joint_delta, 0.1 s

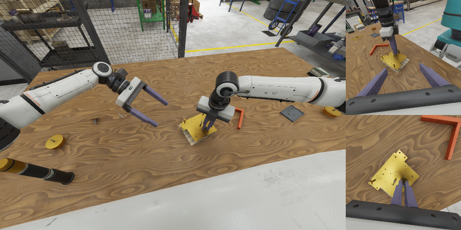R joints 73 56 -89 117 -105 82 102, 388 -230 60, 0 1 -100, -64 -77 -1, 9. L joints 74 24 -85 68 132 -75 93, 453 -26 148, -41 -70 -58, -87 50 0, 110. Torso joints 354. Base. Head -12 54. Camera 142 -15 553, 58 -12 -81, -21 -98 0

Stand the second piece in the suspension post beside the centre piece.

R502500502501503503500491 B500500500
